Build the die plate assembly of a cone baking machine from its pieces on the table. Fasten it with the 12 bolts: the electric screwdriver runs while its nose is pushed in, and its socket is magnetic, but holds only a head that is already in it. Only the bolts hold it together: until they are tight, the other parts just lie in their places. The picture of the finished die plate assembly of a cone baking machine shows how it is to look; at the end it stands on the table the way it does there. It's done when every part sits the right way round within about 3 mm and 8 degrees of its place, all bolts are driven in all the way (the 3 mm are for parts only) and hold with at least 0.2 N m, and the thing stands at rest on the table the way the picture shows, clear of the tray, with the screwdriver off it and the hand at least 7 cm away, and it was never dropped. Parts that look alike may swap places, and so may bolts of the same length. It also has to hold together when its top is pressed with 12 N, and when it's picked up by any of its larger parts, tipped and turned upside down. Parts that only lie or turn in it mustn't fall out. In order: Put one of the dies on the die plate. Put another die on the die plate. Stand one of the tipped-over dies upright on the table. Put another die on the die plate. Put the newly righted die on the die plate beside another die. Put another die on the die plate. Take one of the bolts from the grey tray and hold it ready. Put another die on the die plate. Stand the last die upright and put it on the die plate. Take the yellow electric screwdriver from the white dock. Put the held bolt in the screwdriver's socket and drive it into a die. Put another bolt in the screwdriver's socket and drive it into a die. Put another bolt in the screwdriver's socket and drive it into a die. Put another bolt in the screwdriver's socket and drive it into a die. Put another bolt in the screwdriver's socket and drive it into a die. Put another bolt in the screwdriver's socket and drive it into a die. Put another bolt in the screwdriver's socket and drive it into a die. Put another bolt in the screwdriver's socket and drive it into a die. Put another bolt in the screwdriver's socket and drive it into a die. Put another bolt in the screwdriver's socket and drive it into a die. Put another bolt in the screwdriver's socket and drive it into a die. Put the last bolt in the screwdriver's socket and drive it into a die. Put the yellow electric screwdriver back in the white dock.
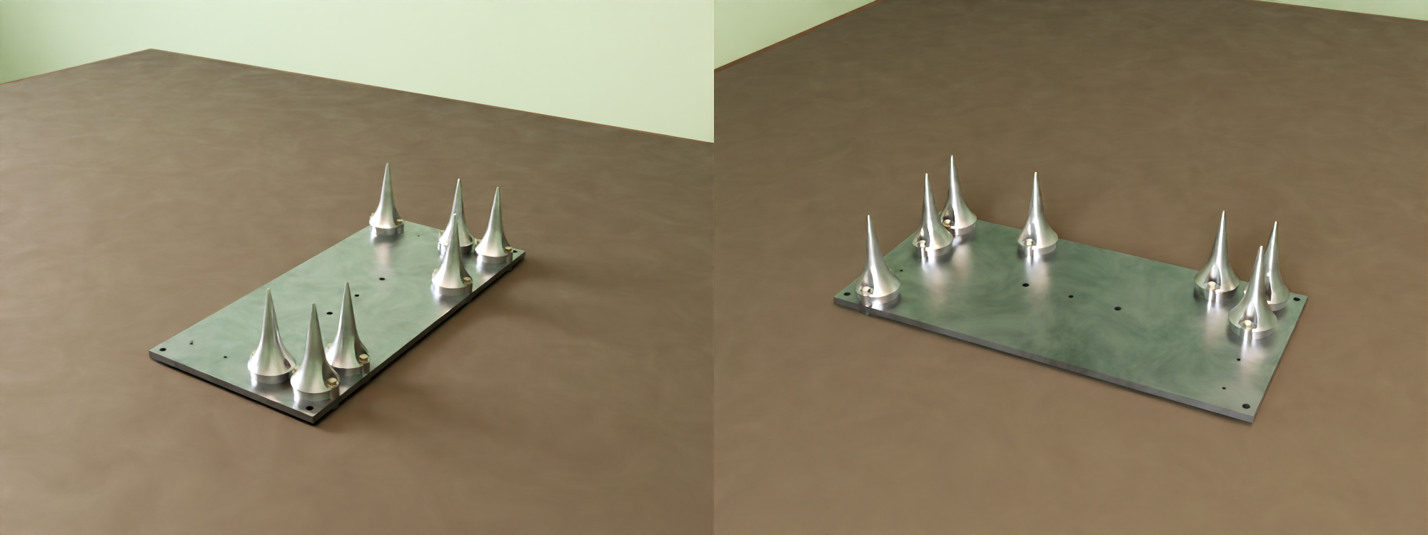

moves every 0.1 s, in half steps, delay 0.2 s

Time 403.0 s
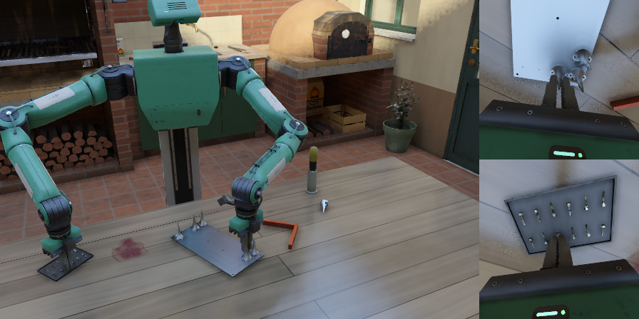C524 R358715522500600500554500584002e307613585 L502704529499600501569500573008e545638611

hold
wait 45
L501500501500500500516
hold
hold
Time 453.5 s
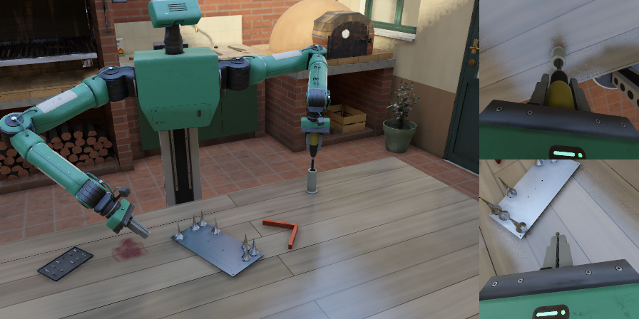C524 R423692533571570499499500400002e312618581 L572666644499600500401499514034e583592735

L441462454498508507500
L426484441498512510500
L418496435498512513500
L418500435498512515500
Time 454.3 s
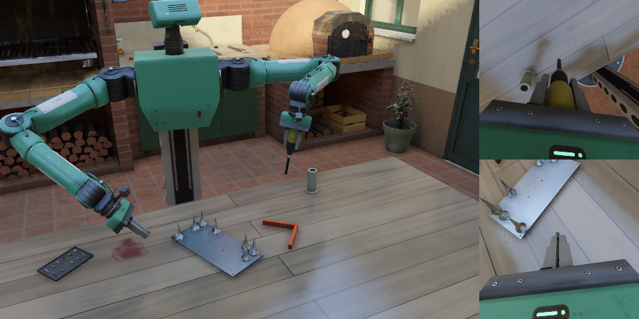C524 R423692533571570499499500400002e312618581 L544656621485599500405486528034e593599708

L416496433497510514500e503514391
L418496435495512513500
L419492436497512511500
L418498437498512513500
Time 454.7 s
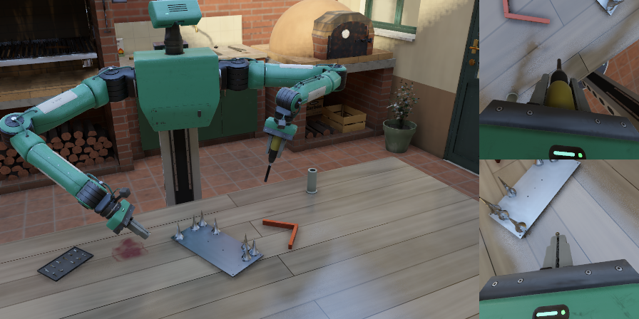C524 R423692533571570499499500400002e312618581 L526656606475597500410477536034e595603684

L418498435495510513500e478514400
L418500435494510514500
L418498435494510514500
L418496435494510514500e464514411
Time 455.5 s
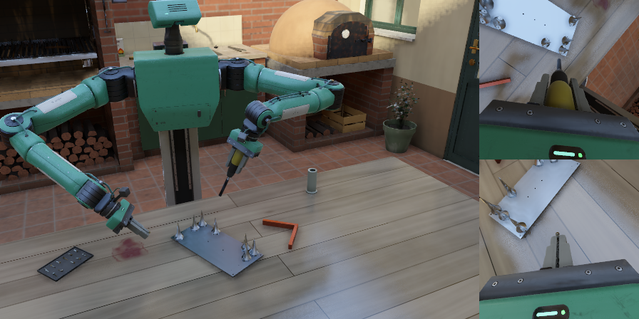C524 R423692533571570499499500400002e312617581 L489656576457590501423463552034e583609641

L421500429492510512500e441518427
L422500430492510512500
L423498432492510512500
L427498436494508514500
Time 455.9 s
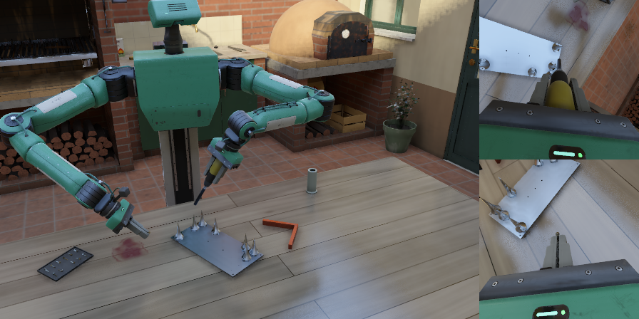C524 R423692533571570499499500400002e312617581 L471657561449586501431459560034e571614624

L433498442494508514500e441518451
L442500452492508512500
L459504467494506508500
L473508479
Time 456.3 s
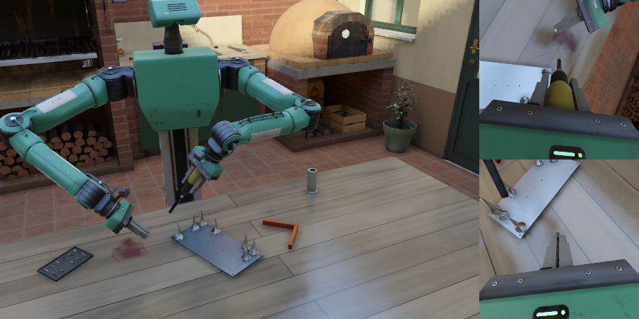C524 R423692533571570499499500400002e312617581 L454658547441580502440455566034e557618611

L481510488
L480512494
L480516496
L485516498
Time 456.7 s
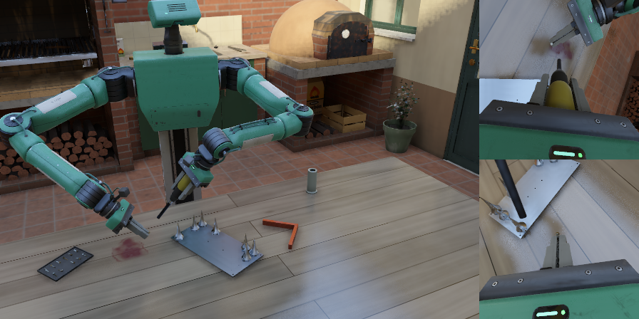C524 R423692533571570499499500400002e312617581 L447660543439579502443454568034e549621606

L493506501
L500498503
hold
hold
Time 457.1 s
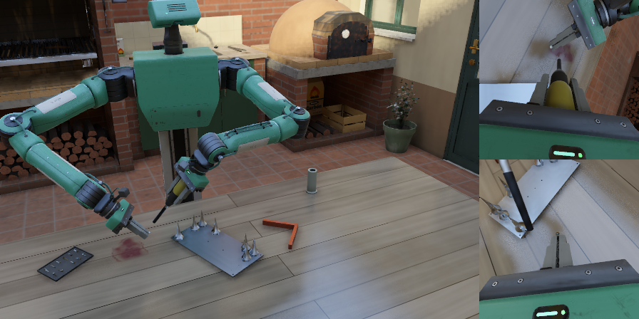C524 R423692533571570499499500400002e312617581 L444663542439579501443454568034e546623605

hold
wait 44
L501496501497502500500
L500498489490512501500
L498500472479526501500e476502486
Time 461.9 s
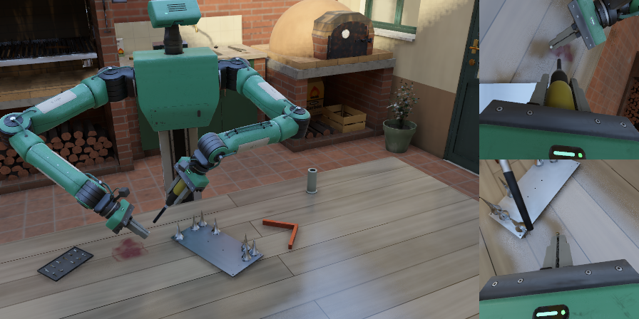C524 R423692533571570499499500400002e312617581 L444663542439579501443455568034e546623605

L499502463473532500500
L498504466475530499500
L497504479483520499500
L496504490492510500500
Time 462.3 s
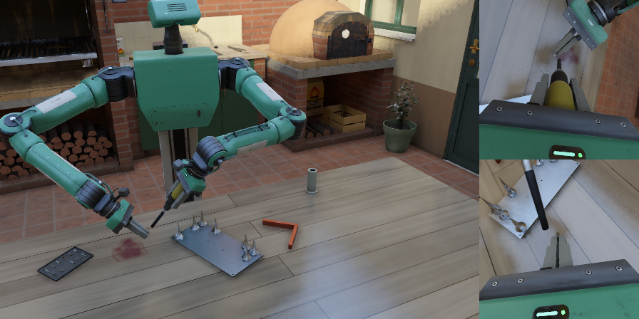C524 R423692533571570499499500400002e312617581 L444664535439579501458466584034e543623603

L499502499
L501500501499500501500
hold
hold
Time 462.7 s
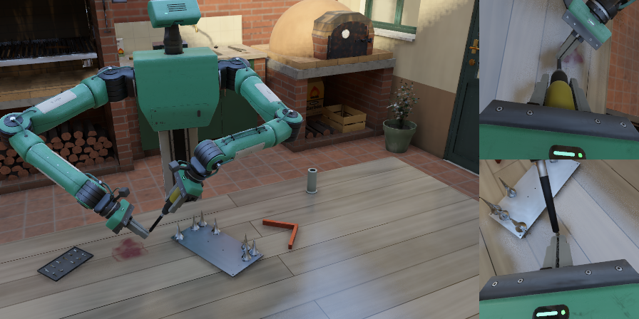C524 R423692533571570499499500400002e312617581 L443665533439579501464471589034e539624601

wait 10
L500498503
L497500503
L497502503
L500502503
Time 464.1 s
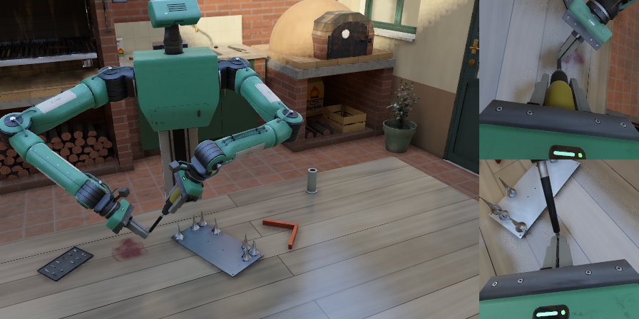C524 R423692533571570499499500400002e312617581 L442666533439579501464471589034e539624602

L500500503
L500498503
L500498503506494500500
L500498503508490500500
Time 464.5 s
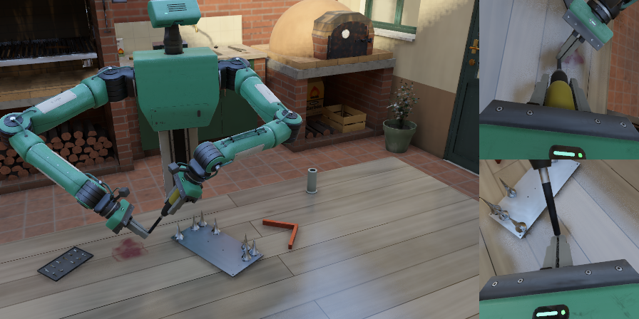C524 R423692533571570499499500400002e312617581 L442667533439579501464471589034e539625602

L500498503497502500500
L501498504484518501500
L503496503490512501500
L504496504503496500500
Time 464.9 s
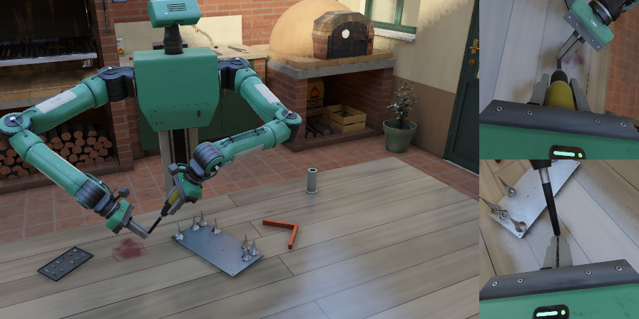C524 R422692533571570499499500400002e312617581 L442667533439579501464471589034e538625601

L503494503506492500500e499492496
L503496503
R500496503
hold
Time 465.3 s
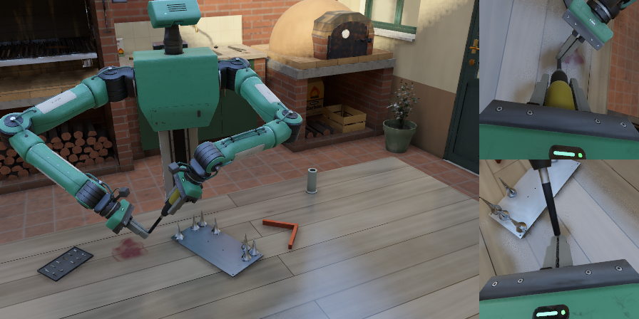C524 R423692533571570499499500400002e312617581 L442667533438579501464471589034e539625602

hold
hold
hold
L503496503501500499500
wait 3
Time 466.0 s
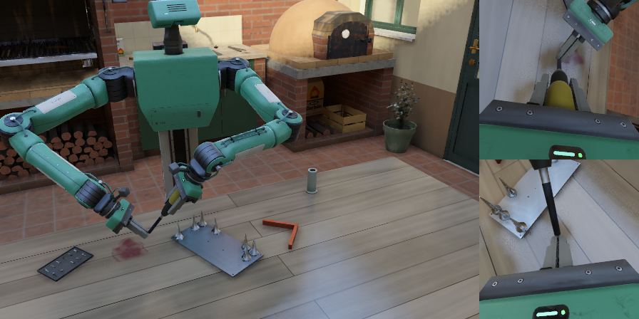C524 R423692533571570499499500400002e312617581 L442667533438579501464471589034e539625601

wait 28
R501498501501500501514
R501498501501500501512
hold
hold
hold
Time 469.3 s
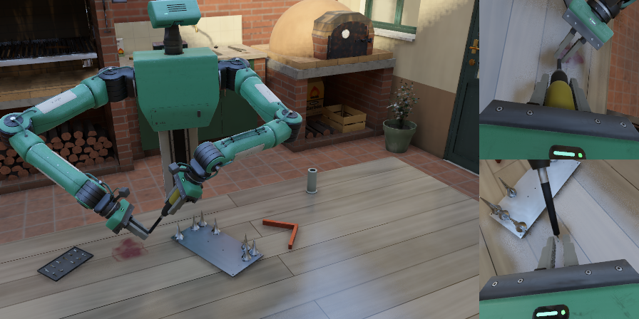C524 R423692533571571500499501400016e312617581 L442667533439579501464471589034e539624601

hold
R500496503 L503494503
R497494503 L504492502
R494490503 L513486502
R493488504 L527476502
R483488502 L547472500499500496500
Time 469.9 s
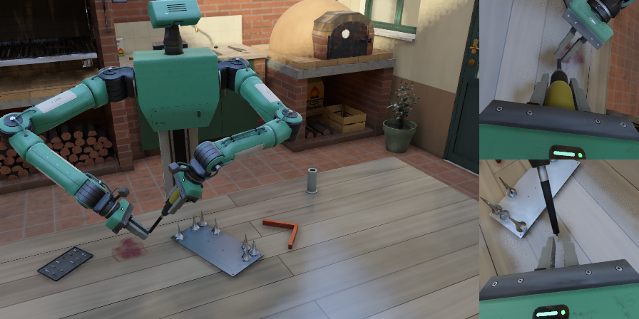C524 R422692533571571500499501400014e311617581 L442666533439579501464471589034e539624601

R465488500 L567480498499500482500
R452492498491490502500 L582492495500500470500
R452500498480472508500 L594498489500500465500e514450498
R455506498471456513500 L604500488500500462500
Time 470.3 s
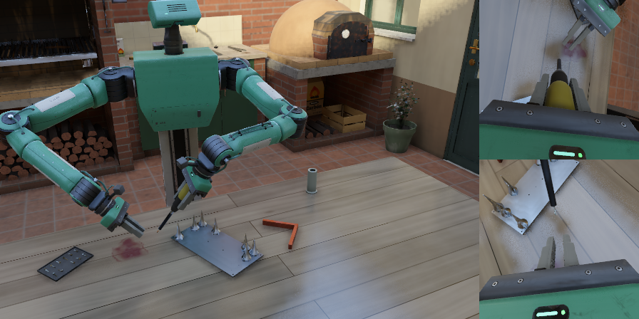C524 R417690533571571500499501400014e308616584 L452662532444583501462473589034e544620603

R456510497464448517500 L609502489500500462500
R452512495462446518500 L607506489500500462500
R445512496462444518500 L604504488499500460500e504462499
R441512495462444518503 L595508491499500463500
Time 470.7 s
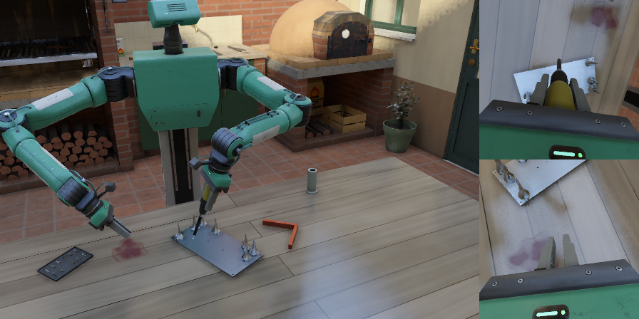C524 R407691532564577504529482406014e305615586 L474663529469595501456485589034e548610603

R439514493462444518500 L585516495500500470500
R441516492462444518495 L565530500499500479500
R440516491462444518500 L534544501
R438514492467444517500 L513548505500500497500e493520498
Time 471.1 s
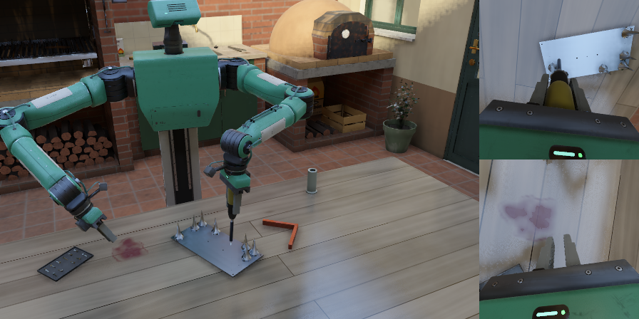C524 R394695530550586505568465435017e303614588 L494666526495600500454497589034e550604604

R438514492474440516500 L504536504
R439514493480436516500 L501520504
R439514496485436516500
R438514495487434518500 L503500503
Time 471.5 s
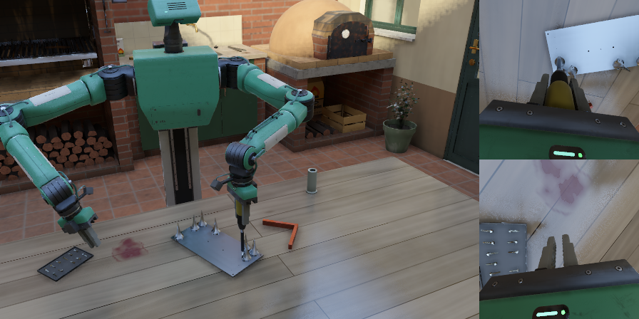C524 R380698528537593502591464480012e301612590 L499675526499600500454500589034e550608604

R439516493487434518500
R442516494487434518500
R444514495487434518500
R449512495487434518500
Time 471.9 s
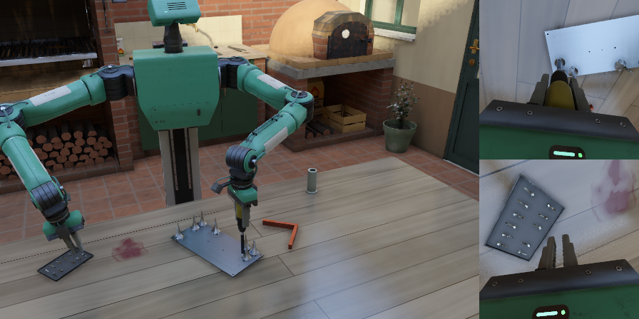C524 R366702526522597507592477531012e301612590 L499677526499600500454500589034e550609604

R454510494487434518500
R458512493487444515500
R455516493491462511500
R461522496495478507500
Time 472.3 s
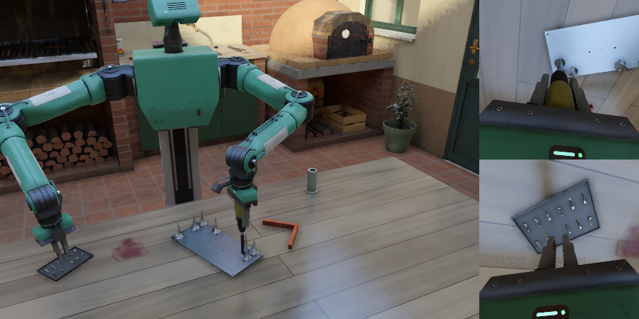C524 R354706525506600504567493574012e300612591 L499677526499600500454500589034e550609604

R480528499499490501500
R499526501e510508488
R501512501 Le496500496
R501498501
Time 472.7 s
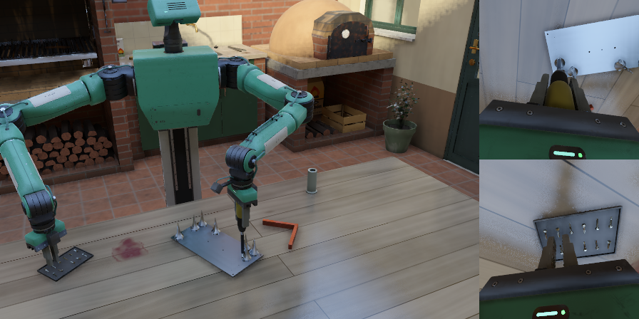C524 R347712523501600501551499586012e300613591 L499677526499600500454500589034e550609605

hold
hold
hold
hold
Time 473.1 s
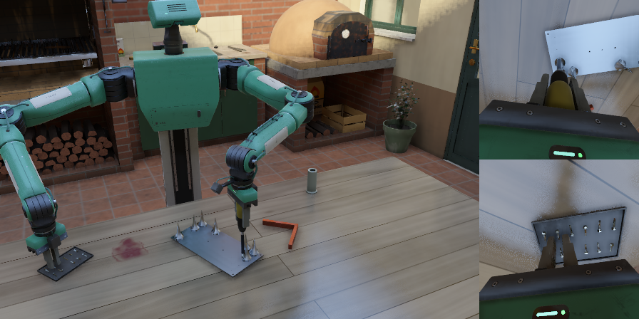C524 R347713523501600500551499586012e300613591 L499677526499600500454500589034e550608604

hold
hold
hold
hold
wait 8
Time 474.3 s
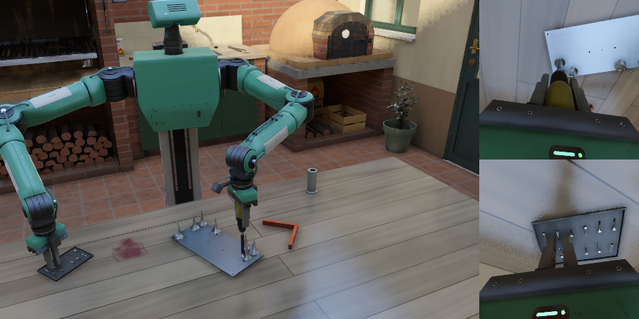C524 R347713523501600500551499586012e300613591 L499677526499600500454500589034e550608604

hold
hold
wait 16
R501498501 L504498504
R501500501499500501500 L505500506
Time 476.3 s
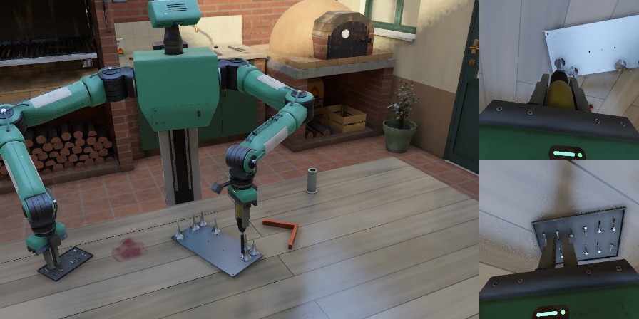C524 R347713523501600500551499586012e300613591 L499677526499600500454500589034e550608604

R501502501 L505502506
R501504501 L504502504
R501504501
R501504501 L501498501
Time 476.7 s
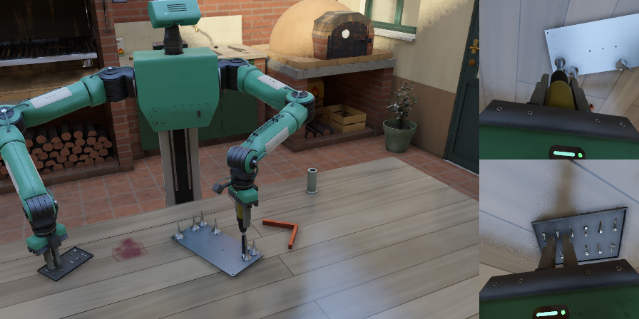C524 R347714523500600500551500586012e300613591 L500678527499600500454500589034e551609605

R501502501 L500500503
R503502503
L501500504
R503500503 L503500503
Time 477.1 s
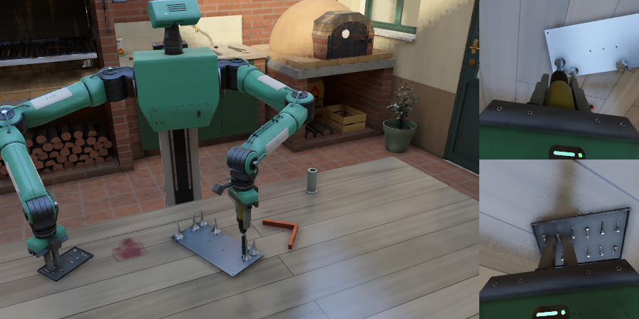C524 R347715523500600500551500586012e301614590 L500679527499600500454500589034e551609605

L503502503
L503502503
L503502503
hold
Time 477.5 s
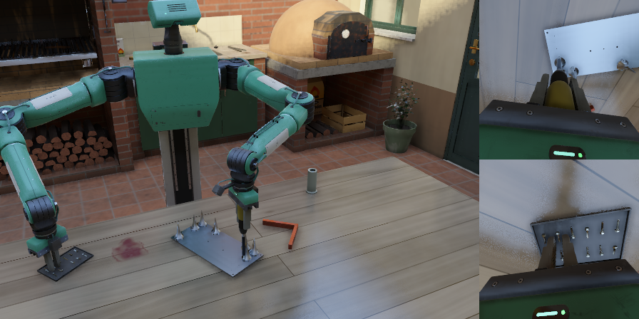C524 R347715523500600500551500586012e301614590 L500680527499600500454500589034e551610605

hold
hold
hold
hold
R503500503500500500488
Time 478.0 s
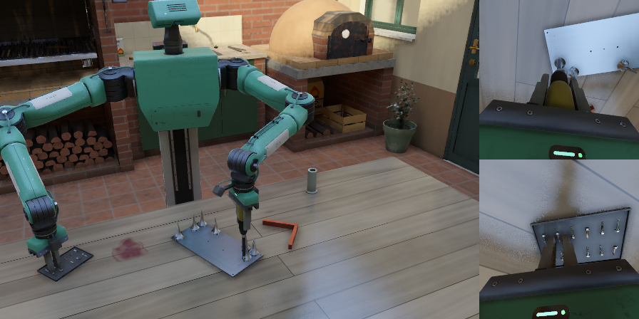C524 R347715523500600500551500586012e301614590 L500680527499600500454500589034e551610605

L501500501
R501500501 L500504500
L499508501
L500508503
